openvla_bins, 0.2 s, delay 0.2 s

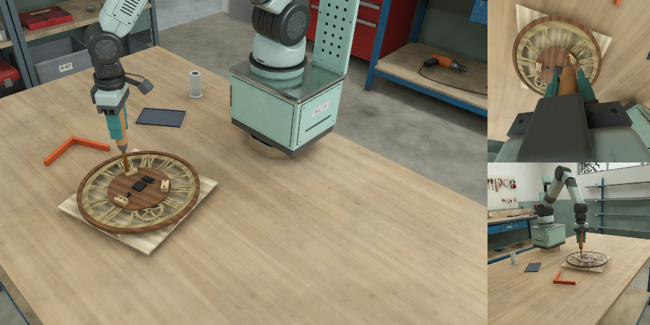R -306 -81 1077, -3 78 62, 6 -62 78, 34. Camera 791, 2 -79 -62

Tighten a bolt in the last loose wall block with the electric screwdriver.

128 123 124 128 128 128 1
